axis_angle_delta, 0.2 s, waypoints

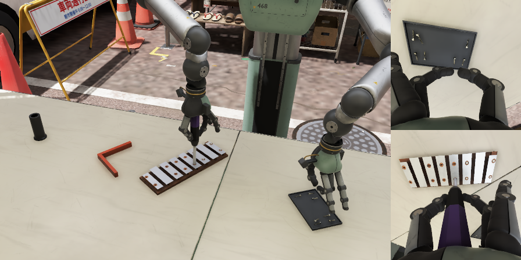R 567 -183 142, -1 0 -100, -84 54 0, 21, tips 0 -21 144, 23 87 142, 0 18 145, -23 78 145. L 607 212 49, 3 -5 -100, -82 -57 0, 6, tips 0 12 129, 23 -102 129, 0 -11 131, -23 -102 129. Base. Camera 1503 81 808, -80 -23 -56, -28 96 1

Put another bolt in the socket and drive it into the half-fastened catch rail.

right position: -0.1 -0.1 -0.5; rotation: -0.33 0.93 -0.16 0.3; gripper: 0.6; thumb: 0.0 2.3 -1.0; index: 0.0 0.2 -0.2; middle: 0.0 -3.3 -1.7; ring: 0.0 0.0 0.0
left position: 0.0 0.0 0.0; gripper: 0.6; thumb: 0.0 0.1 0.0; index: 0.0 0.0 0.0; middle: 0.0 0.0 0.0; ring: 0.0 0.0 0.0
base: 0.0 0.0 0.0
